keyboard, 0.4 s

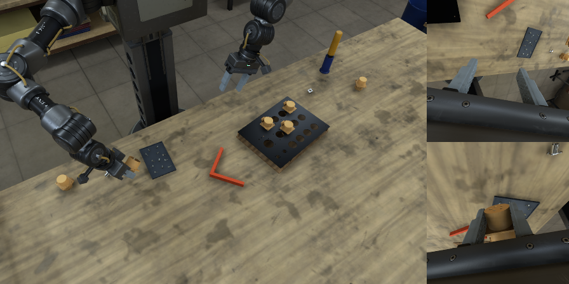R -262 923 564, 30 92 26, -77 7 63, 38. L 82 783 826, -36 91 -20, -80 -41 -43, 66. Base. Camera 1047, 2 80 60, 100 -3 0

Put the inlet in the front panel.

R> d67 r8 w57 i7 e5 l5 x38 L> a59 f12 s33 k2 q3 j4
